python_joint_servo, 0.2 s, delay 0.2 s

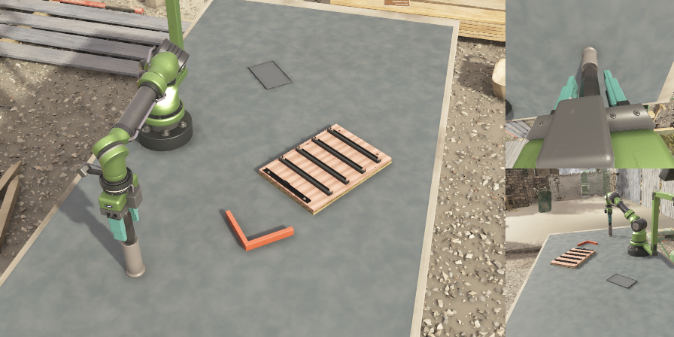R joints 51 49 -48 64 5 96 -122, 137 -512 157, -1 1 -100, -1 -100 -1, 52. Camera 716 -1380 1203, -23 71 -66, 96 29 -2
arm.servo_j([0.882, 0.858, -0.839, 1.120, 0.089, 1.681, -2.135])
arm.gripper.move(0.052)

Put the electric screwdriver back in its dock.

arm.servo_j([0.889, 0.845, -0.839, 1.097, 0.063, 1.718, -2.143])
